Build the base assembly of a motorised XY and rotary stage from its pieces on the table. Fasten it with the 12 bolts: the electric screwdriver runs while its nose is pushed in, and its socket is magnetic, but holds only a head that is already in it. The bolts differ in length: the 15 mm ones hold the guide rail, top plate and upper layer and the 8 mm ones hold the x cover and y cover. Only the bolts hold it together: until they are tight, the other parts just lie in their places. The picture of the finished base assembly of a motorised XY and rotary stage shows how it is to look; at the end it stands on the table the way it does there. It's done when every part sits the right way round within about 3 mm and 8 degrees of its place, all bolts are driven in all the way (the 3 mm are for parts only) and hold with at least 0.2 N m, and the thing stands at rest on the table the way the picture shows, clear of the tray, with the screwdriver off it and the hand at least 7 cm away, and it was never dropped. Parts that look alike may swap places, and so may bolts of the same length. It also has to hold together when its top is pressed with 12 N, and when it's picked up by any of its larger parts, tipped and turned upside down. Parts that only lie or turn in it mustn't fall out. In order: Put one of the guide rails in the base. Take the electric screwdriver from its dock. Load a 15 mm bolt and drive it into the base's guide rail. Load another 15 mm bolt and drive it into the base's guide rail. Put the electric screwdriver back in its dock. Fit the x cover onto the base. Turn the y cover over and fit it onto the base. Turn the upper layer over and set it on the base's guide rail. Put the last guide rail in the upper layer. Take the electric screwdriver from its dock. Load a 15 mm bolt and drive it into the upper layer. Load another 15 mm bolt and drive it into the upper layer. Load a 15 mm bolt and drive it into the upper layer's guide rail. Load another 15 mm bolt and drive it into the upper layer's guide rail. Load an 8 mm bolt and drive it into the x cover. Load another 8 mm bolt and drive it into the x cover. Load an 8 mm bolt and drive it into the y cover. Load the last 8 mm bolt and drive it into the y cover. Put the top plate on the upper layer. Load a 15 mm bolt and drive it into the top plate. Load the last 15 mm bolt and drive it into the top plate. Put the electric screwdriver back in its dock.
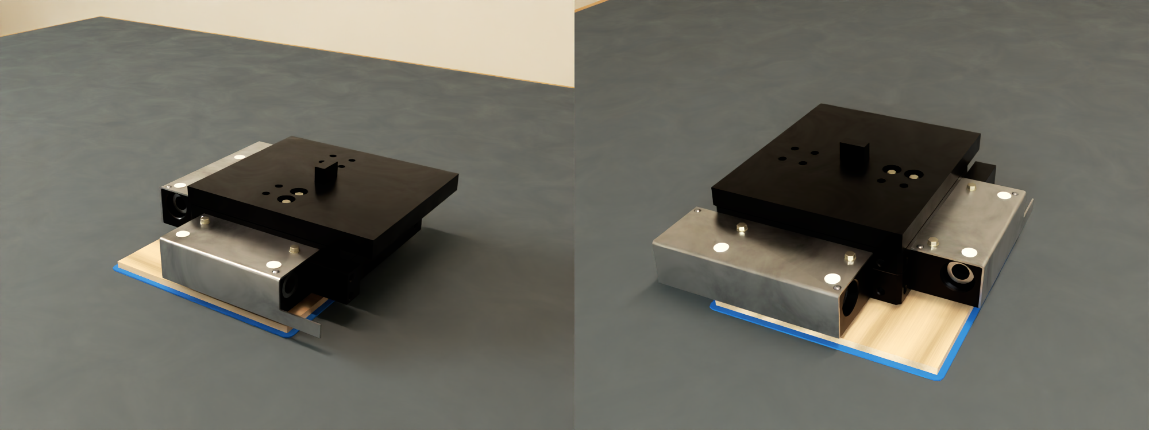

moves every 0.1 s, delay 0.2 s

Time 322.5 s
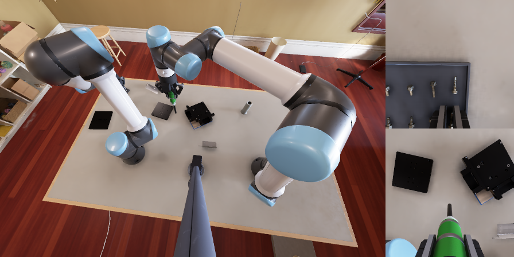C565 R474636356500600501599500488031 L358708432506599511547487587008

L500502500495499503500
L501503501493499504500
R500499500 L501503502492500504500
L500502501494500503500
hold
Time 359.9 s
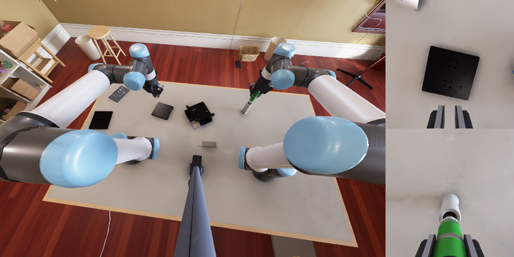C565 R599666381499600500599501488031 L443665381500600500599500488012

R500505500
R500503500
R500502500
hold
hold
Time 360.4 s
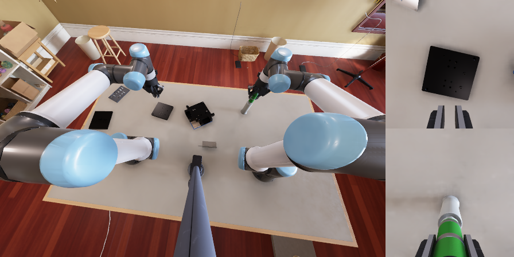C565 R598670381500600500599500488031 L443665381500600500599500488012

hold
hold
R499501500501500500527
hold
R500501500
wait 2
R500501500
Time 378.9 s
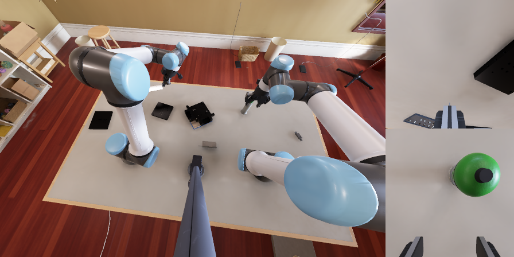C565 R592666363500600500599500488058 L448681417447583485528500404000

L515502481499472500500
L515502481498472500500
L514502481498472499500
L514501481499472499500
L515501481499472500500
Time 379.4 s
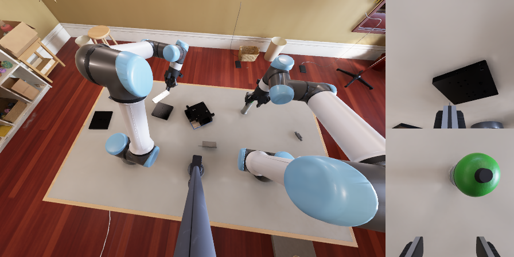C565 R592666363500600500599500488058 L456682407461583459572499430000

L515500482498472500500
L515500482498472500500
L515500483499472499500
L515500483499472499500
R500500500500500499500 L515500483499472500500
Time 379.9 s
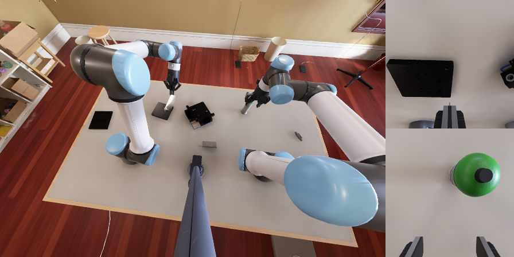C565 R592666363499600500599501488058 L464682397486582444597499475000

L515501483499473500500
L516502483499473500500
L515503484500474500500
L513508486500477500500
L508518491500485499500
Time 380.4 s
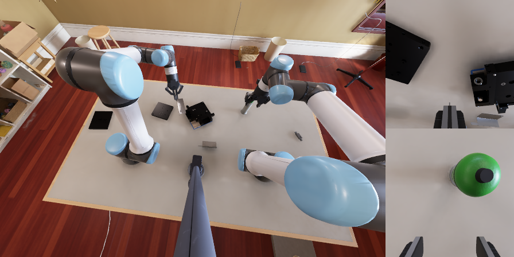C565 R592666363500600500599500488058 L473683388515581443597501526000

L503526495500492499500
L501527498
L501524500
L500520500
L499515500
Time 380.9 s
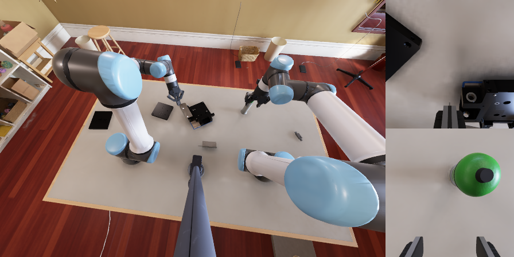C565 R592666363500600500599500488058 L476694384526581447590500544000

L500509500
L500506500
hold
L500500500
hold
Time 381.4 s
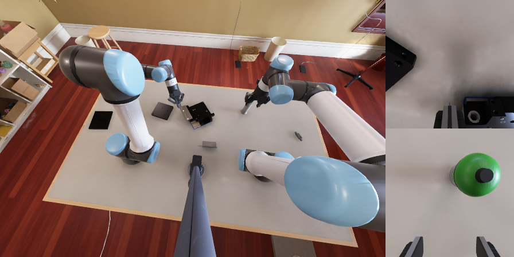C565 R592666363500600500599500488058 L476700384526581448590500544000

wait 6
L500500500499499499500
hold
hold
hold
hold
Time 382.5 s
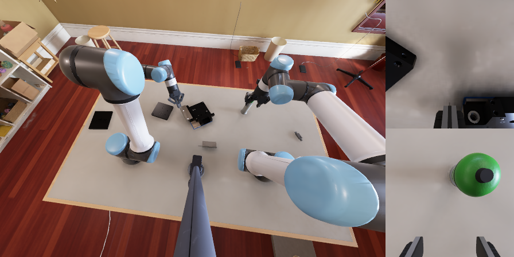C565 R592666363500600500599500488058 L476700384527581447589500545000

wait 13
L502500501
L505501502
L507502503
L509502504
L508503504
L506503503
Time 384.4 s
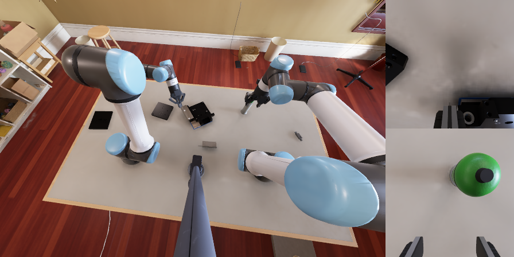C565 R592666363500600500599500488058 L478701385527581447589500545000

L503503502
L501503501
L500504500
L500504500
hold
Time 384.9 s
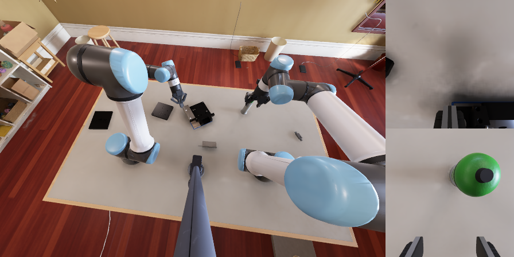C565 R592666363500600500599500488058 L480703386527581447589500545000

L500501500499500500500
hold
hold
hold
hold
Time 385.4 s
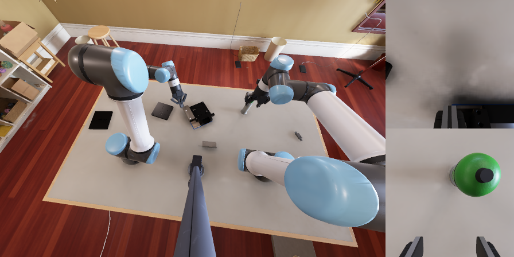C565 R592666363500600500599500488058 L480704386527580447589500545000

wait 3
L500501500500500500514
hold
hold
L501500500500500500489
L500499500
L499499502
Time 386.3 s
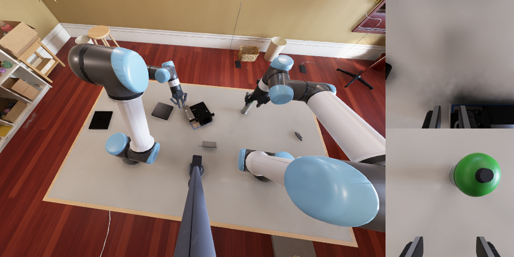C565 R592666363500600500599500488058 L480704386527580447589500545020

L498500504
L497500505
L497496506
L497486505
L498477503
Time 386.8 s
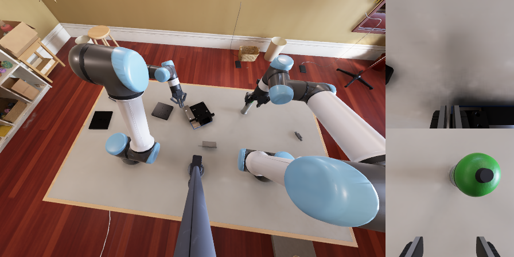C565 R592666363500600500599500488058 L480704388527580447590500545007

L500474501
L501477500
L501485499
L500492500
L500497500
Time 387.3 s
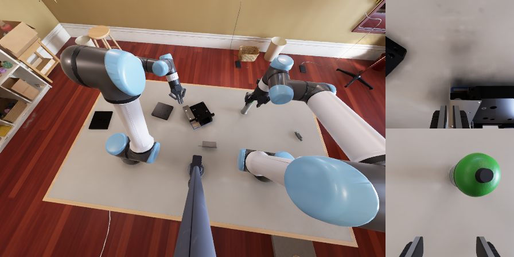C565 R592666363500600500599500488058 L479693389527580447589500545007

hold
hold
hold
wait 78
L500500499500499502493
L501500496500496505500
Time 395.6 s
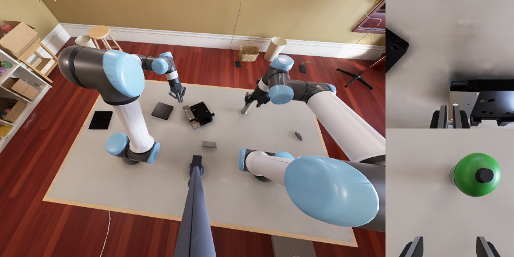C565 R592666363500600500599500488058 L479691389527580447590500545007

L503500492501492509500
L504500488502488514500
L504500485503484517500
L505501483503482517500
L505500482504481517500
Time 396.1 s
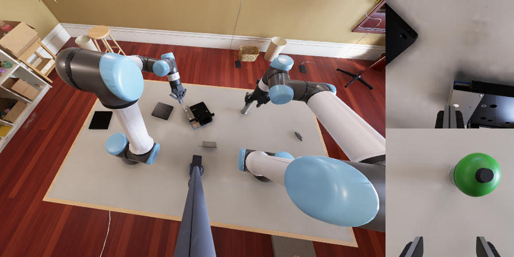C565 R592666363500600500599500488058 L480691386522584450583511555000

L505500482505480516500
L504500482506479515500
L503501483507479514500
L504501483508478513500
L504500482508477511500
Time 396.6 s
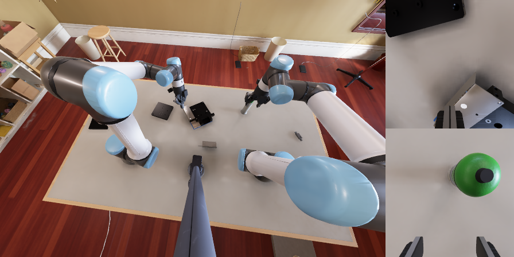C565 R592666363500600500599500488058 L483691376510592463551527581000

L504499482508477510500
L505500482508477509500
L505501483509476507500
L505500483510475506500
L505500483509476504500
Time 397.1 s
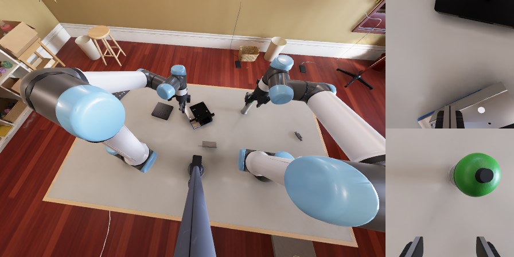C565 R592666363500600500599500488058 L485692367502598479507520598000

L505500483509476503500
L504503486508480502500
L503507490506486501500
L502511495503492500500
L502513499
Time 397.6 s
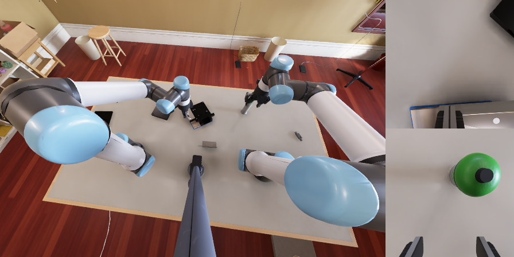C565 R592666363500600500599500488058 L487692358500600497463503593000

L502514500500499500500
L502514501
L502512501
L501509500
L501505500
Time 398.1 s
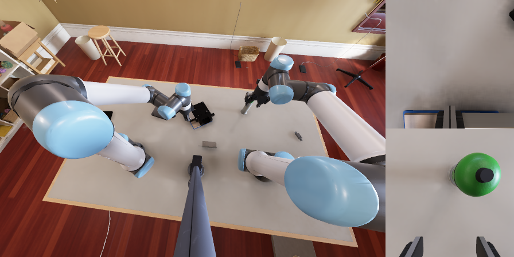C565 R592666363500600500599500488058 L489699357500600499456500590000

hold
hold
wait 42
L501500500
L502500501
L503500501
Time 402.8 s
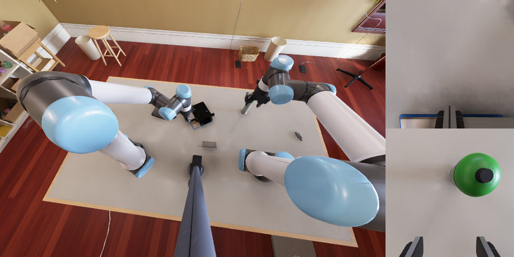C565 R592666363500600500599500488058 L489701357500600499456500590000

L502500501
L502500501
L502500502
hold
L501500501
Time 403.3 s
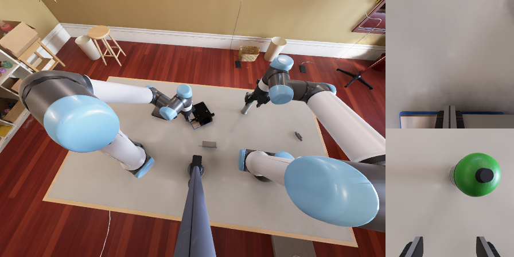C565 R592666363500600500599500488058 L490701357500600499456500590000

hold
L501500500
hold
hold
hold
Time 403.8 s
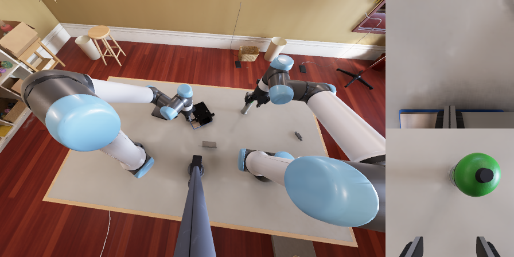C565 R592666363500600500599500488058 L491701358500600499456500590000

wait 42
L498499499
L496494498
L494486498500500500518
L496477495500501500500
L500470491500503500500
L510471483500506500500
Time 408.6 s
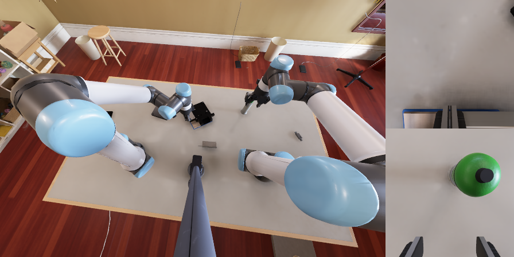C565 R592666363500600500599500488058 L489697357500600500456500590015

L521479473500509501500
L528488465500511501500
L531493461500513500500
L532495461499513499500
L532496460499513500500
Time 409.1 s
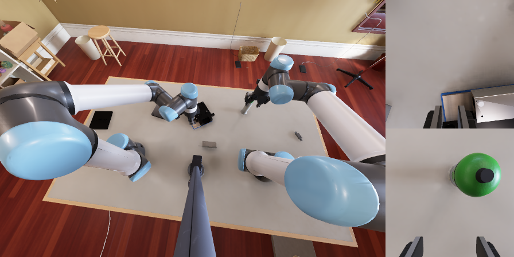C565 R592666363500600500599500488058 L498686344500600501470499595018

L531496460499513500500
L531496460499514499500
L530495460499514499500
L528496462499513499500
L524496469499510499500
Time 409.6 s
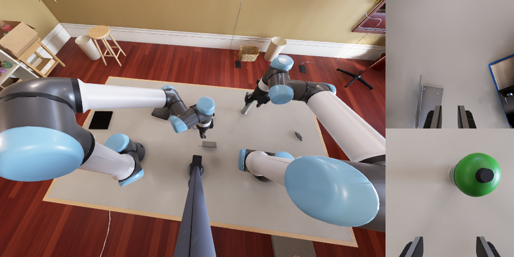C565 R592666363500600500599500488058 L516683322500600501495499600018

L518497478499507499500
L511498487499504499500
hold
hold
hold
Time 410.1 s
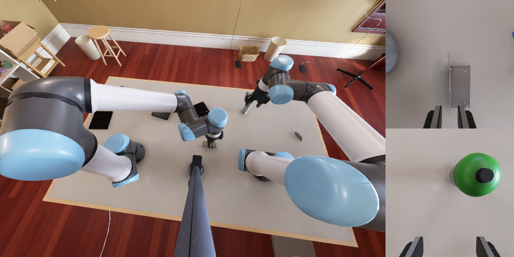C565 R592666363500600500599500488058 L525682309500600500509500600018

hold
hold
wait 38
L500504500
L500510500
L500519500
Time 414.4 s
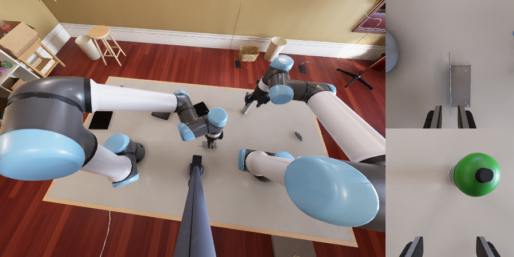C565 R592666363500600500599500488058 L525682310501600500509500600018

L500527500501499500500
L500531500
L500529500
L500525500
L499521500
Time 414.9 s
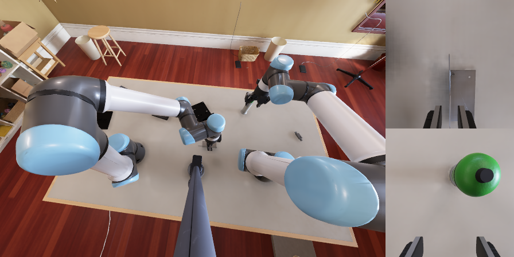C565 R592666363500600500599500488058 L525694310500600501508499600018

L499517500500499500500
L500513500
L500509500
L500506500
hold
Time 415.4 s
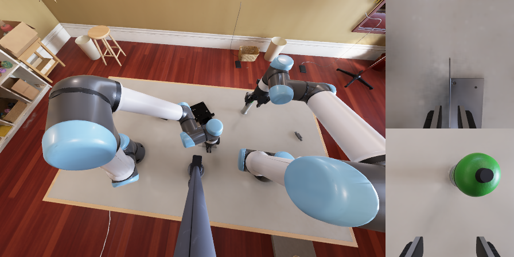C565 R592666363500600500599500488058 L525704310500600501507500600018

hold
hold
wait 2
L500500500500500500482
hold
hold
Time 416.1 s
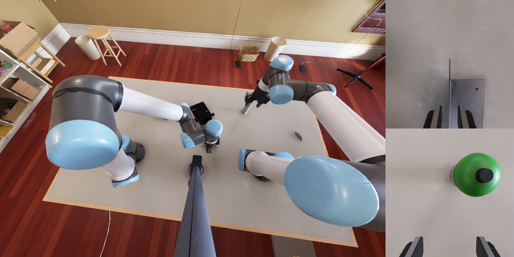C565 R592666363500600500599500488058 L525705310500600501507499600018

hold
hold
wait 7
L500498500
L500496500
L500490500
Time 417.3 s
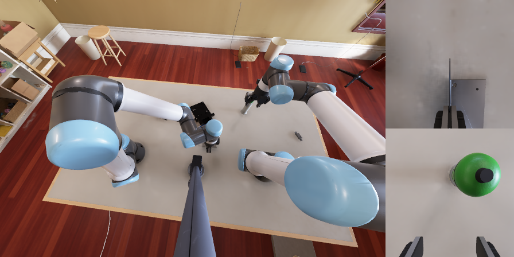C565 R592666363500600500599500488058 L525705310500600501507499600000

L501484501
L501474501
L499467500
L500462500
L501462500
